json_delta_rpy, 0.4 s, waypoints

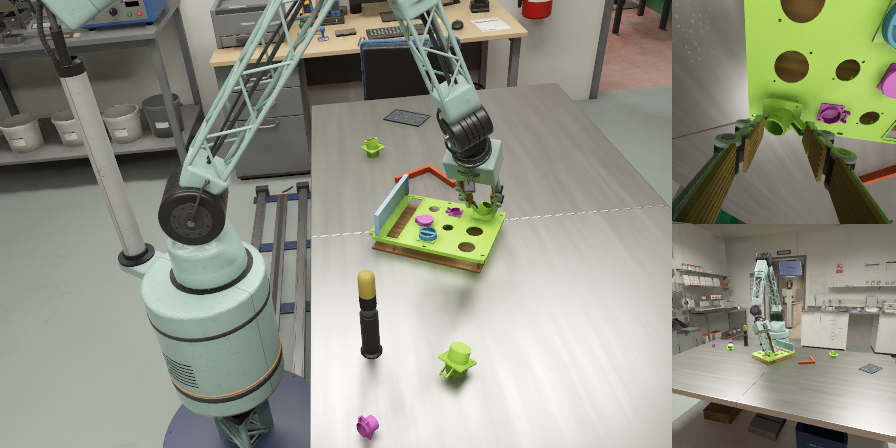R 570 -455 851, 50 5 -87, -11 99 -1, 56. Base. Camera -683 -900 1708, 66 49 -57, 54 -84 -9

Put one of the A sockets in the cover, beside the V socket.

{"arm": {"position": {"x": -1.3, "y": -0.1, "z": -7.9}, "rotation": {"roll": -0.1, "pitch": 1.0, "yaw": 0.1}, "grip": 0.27}}
